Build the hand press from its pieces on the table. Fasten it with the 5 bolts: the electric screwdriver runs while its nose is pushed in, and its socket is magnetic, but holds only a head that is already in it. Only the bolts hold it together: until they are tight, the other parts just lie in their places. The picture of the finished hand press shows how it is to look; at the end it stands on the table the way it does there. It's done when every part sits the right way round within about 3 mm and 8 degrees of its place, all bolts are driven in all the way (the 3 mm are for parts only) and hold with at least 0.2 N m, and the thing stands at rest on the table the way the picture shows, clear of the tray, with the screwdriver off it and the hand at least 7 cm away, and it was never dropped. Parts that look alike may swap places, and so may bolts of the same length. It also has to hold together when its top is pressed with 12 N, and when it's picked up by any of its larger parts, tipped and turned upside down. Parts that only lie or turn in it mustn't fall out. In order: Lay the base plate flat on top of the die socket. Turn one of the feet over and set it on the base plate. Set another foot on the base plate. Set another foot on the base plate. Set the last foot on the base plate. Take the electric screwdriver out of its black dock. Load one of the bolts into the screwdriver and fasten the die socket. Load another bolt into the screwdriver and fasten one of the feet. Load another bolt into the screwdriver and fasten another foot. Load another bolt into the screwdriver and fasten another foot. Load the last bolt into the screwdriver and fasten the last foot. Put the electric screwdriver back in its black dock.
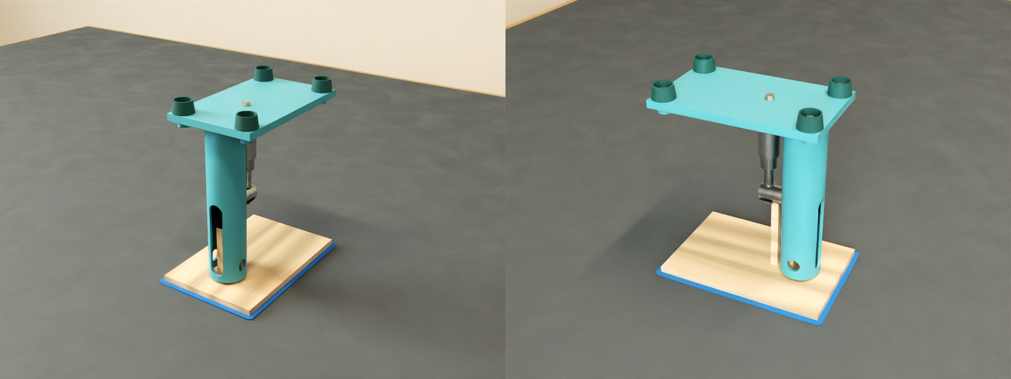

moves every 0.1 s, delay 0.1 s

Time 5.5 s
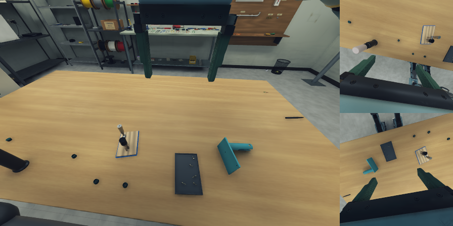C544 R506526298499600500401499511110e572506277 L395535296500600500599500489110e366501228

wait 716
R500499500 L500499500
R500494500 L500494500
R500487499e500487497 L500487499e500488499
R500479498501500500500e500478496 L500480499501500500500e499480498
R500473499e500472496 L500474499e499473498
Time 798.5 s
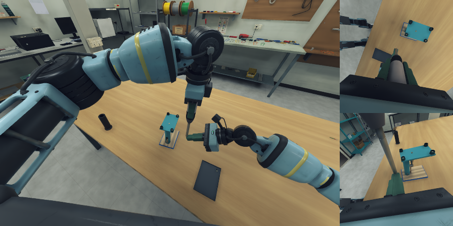C544 R522610320415545526529500596000e623586250 L521571320500600501526499596032e447532304

L500500500
hold
hold
hold
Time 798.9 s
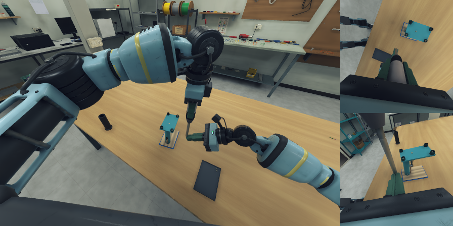C544 R522610320415545526529500596000e623586250 L521572320500600500526500597032e447532304

hold
hold
hold
hold
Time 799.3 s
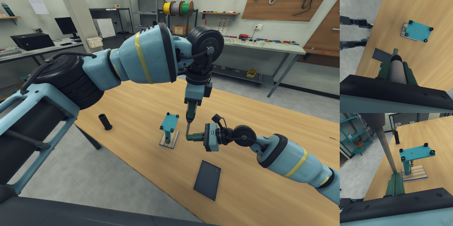C544 R522610320415545526529500596000e623586250 L521572320500600500526500596032e447532304

hold
hold
hold
hold
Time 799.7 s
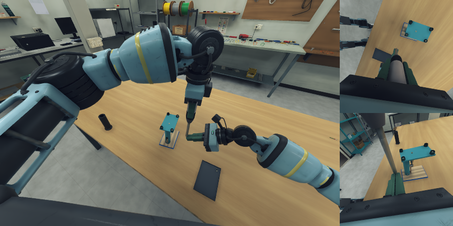C544 R522610320415545526529500596001e623586250 L521572320500600500526500597032e447532304

hold
hold
hold
hold
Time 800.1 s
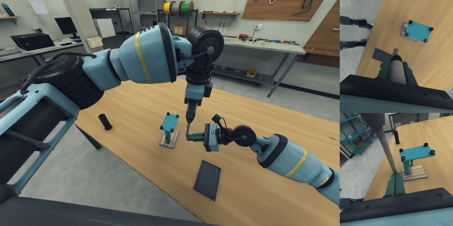C544 R522610320415545526529500596001e623586250 L521572320500600500526500596032e447532304

hold
hold
hold
hold
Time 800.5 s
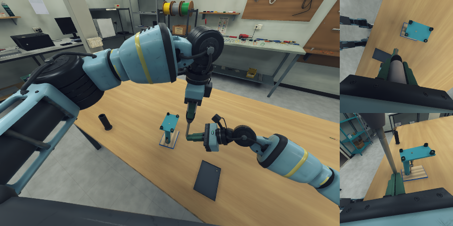C544 R522610320415545526529500596000e623586250 L521572320500600500526500596032e447532304

hold
hold
hold
hold
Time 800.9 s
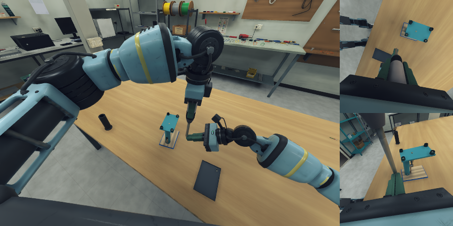C544 R522610320415545526529500596000e623586250 L521572320500600500526500597032e447532304

hold
hold
hold
hold
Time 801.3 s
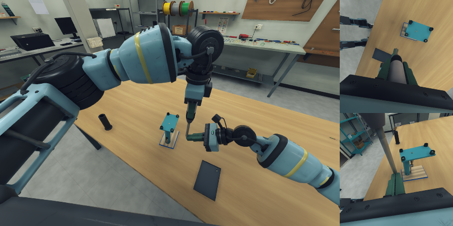C544 R522610320415545526529500596001e623586250 L521572320500600500526500597032e447532304

hold
hold
hold
hold
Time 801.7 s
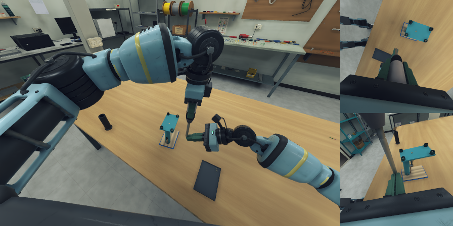C544 R522610320415545526529500596001e623586250 L521572320500600500526500596032e447532304

hold
hold
hold
hold
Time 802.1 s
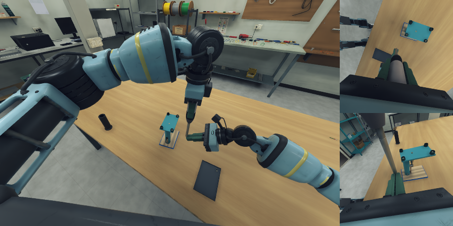C544 R522610320415545526529500596001e623586250 L521572320500600500526500597032e447532304

hold
hold
hold
hold
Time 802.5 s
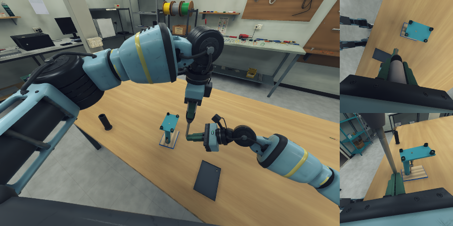C544 R522610320415545526529500596001e623586250 L521572320500600500526500596032e447532304

hold
hold
hold
hold
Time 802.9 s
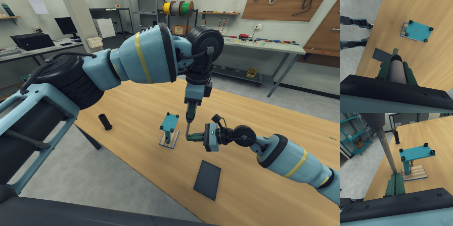C544 R522610320415545526529500596001e623586250 L521572320500600500526500597032e447532304

hold
hold
hold
hold
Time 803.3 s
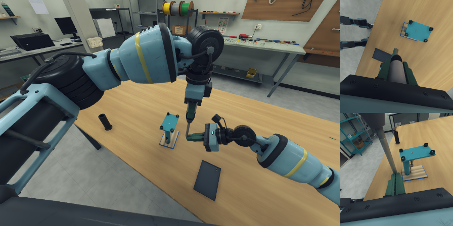C544 R522610320415545526529500596001e623586250 L521572320500600500526500596032e447532304

hold
hold
hold
hold
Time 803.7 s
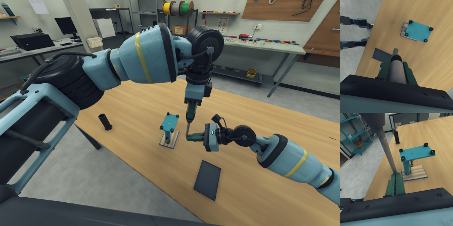C544 R522610320415545526529500596001e623586250 L521572320500600500526500597032e447532304

hold
hold
hold
hold
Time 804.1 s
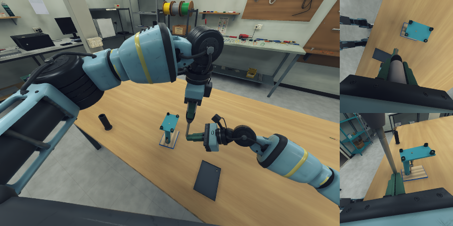C544 R522610320415545526529500596000e623586250 L521572320500600500526500597032e447532304

hold
hold
hold
hold
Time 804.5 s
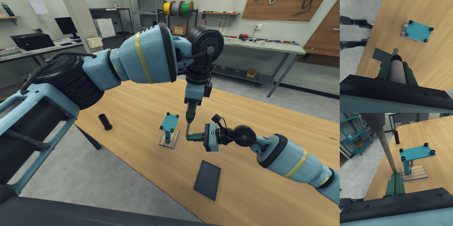C544 R522610320415545526529500596001e623586250 L521572320500600500526500597032e447532304

hold
hold
hold
hold
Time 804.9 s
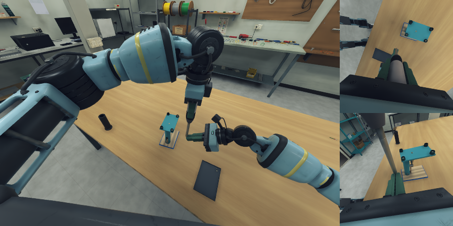C544 R522610320415545526529500596001e623586250 L521572320500600500526500597032e447532304

hold
hold
hold
hold
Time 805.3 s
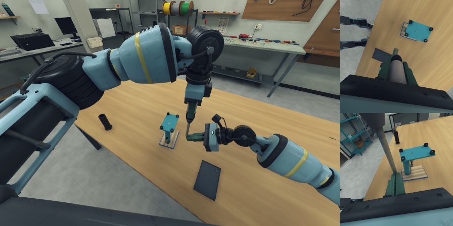C544 R522610320415545526529500596001e623586250 L521572320500600500526500596032e447532304

hold
hold
hold
hold
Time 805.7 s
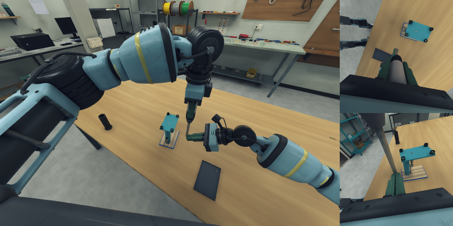C544 R522610320415545526529500596001e623586250 L521572320500600500526500597032e447532304

hold
hold
hold
hold
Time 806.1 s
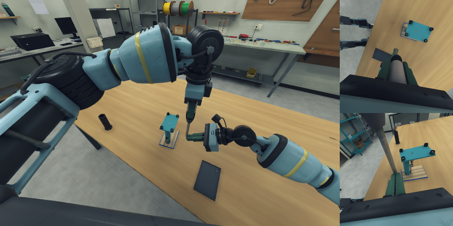C544 R522610320415545526529500596001e623586250 L521572320500600500526500596032e447532304

hold
hold
hold
hold
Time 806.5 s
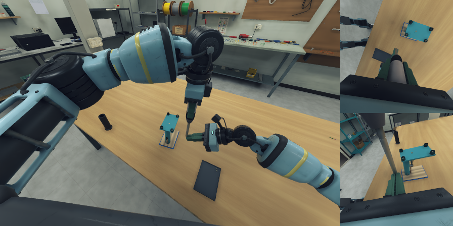C544 R522610320415545526529500596001e623586250 L521572320500600500526500597032e447532304

hold
hold
hold
hold
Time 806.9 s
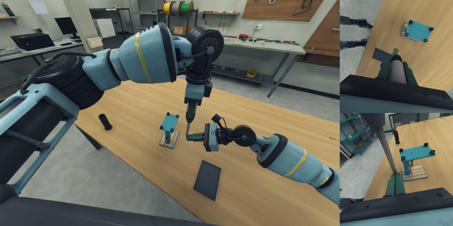C544 R522610320415545526529500596001e623586250 L521572320500600500526500597032e447532304

hold
hold
hold
hold
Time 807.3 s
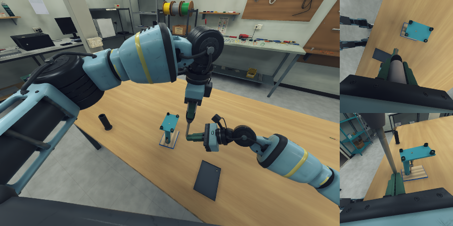C544 R522610320415545526529500596001e623586250 L521572320500600500526500597032e447532304

hold
hold
hold
hold
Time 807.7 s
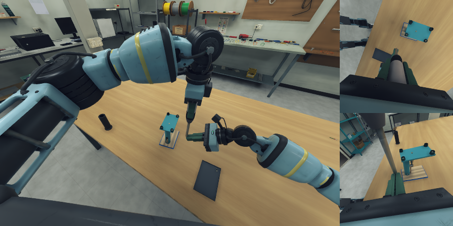C544 R522610320415545526529500596001e623586250 L521572320500600500526500596032e447532304

hold
hold
hold
hold
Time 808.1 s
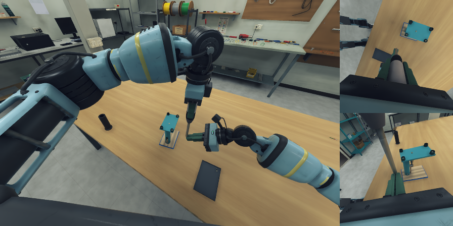C544 R522610320415545526529500596001e623586250 L521572320500600500526500596032e447532304

hold
hold
hold
hold
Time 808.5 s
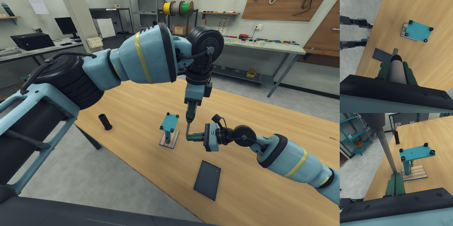C544 R522610320415545526529500596001e623586250 L521572320500600500526500597032e447532304

hold
hold
hold
hold
hold
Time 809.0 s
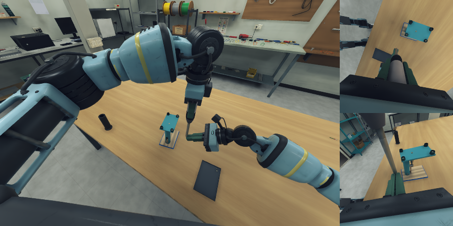C544 R522610320415545526529500596001e623586250 L521572320500600500526500596032e447532304

hold
L500500499
hold
L500499500
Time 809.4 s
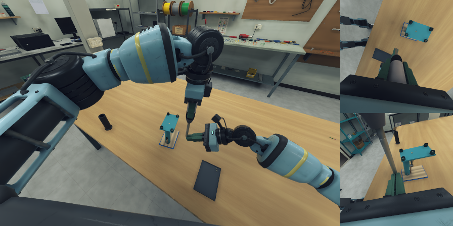C544 R522611320415545526529500596001e623586250 L521572320500600501526499596032e447532304

hold
hold
hold
hold
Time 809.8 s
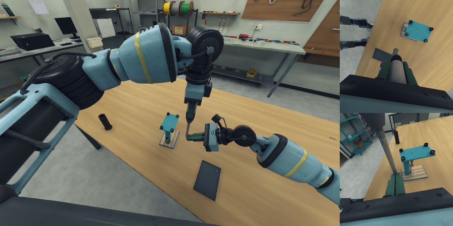C544 R522610320415545526529500596001e623586250 L521572320500600500526500596032e447532304

hold
hold
hold
hold
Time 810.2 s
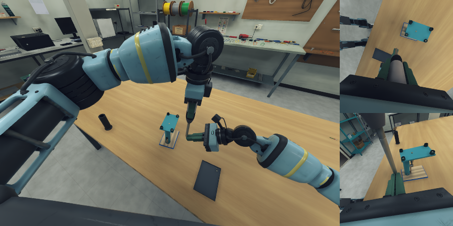C544 R522610320415545526529500596001e623586250 L521572320500600500526500596032e447532304

hold
hold
hold
hold
hold
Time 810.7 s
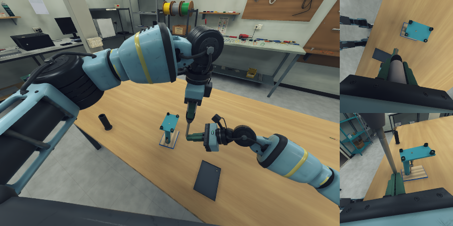C544 R522610320415545526529500596001e623586250 L521572320500600500526500597032e447532304

hold
hold
hold
hold
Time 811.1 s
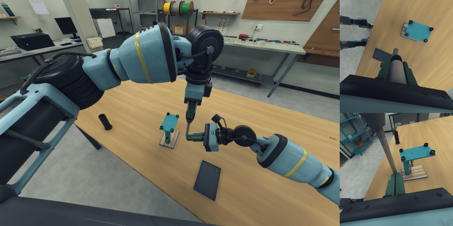C544 R522610320415545526529500596001e623586250 L521572320500600500526500597032e447532304

hold
hold
hold
hold
hold
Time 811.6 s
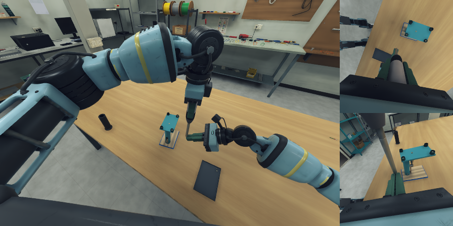C544 R522610320415545526529500596001e623586250 L521572320500600500526500596032e447532304

hold
hold
hold
hold
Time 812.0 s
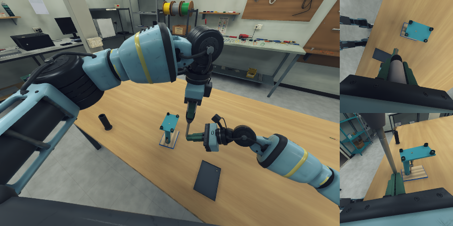C544 R522610320415545526529500596001e623586250 L521572320500600500526500596032e447532304

hold
hold
hold
hold
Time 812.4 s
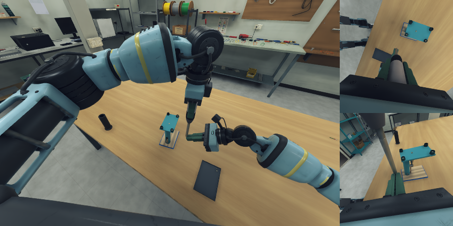C544 R522610320415545526529500596001e623586250 L521572320500600500526500597032e447532304

hold
hold
hold
hold
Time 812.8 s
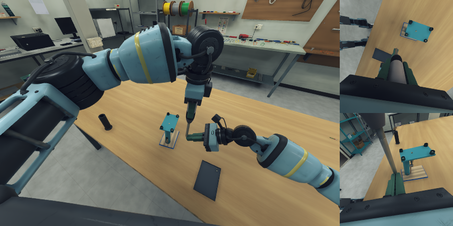C544 R522610320415545526529500596001e623586250 L521572320500600500526500597032e447532304

hold
hold
hold
hold
